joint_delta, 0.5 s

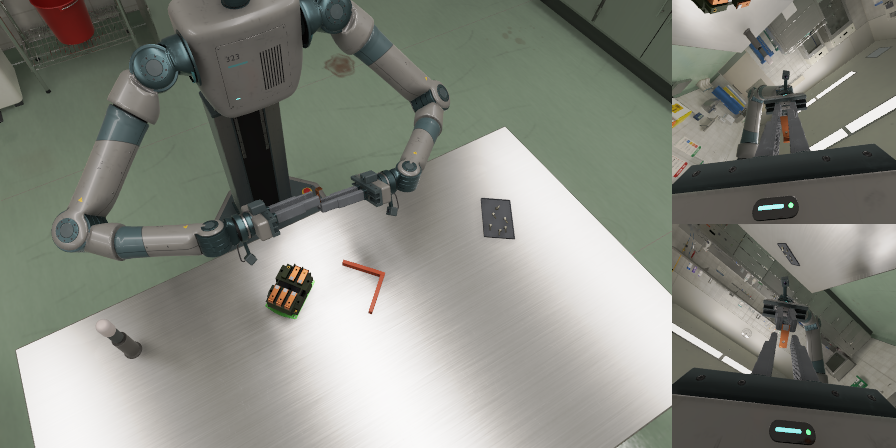R joints 42 51 -56 121 -51 34 83, 473 -23 311, -1 100 -9, -86 -6 -50, 25. L joints 30 41 -48 111 -40 40 65, 486 1 284, -2 -99 12, 87 4 50, 14. Torso joints 752. Base. Camera 1089 -296 1293, -46 25 -85, 48 88 0

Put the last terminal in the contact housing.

R507490489500489490511497 L500500500500500500500495 B500500500
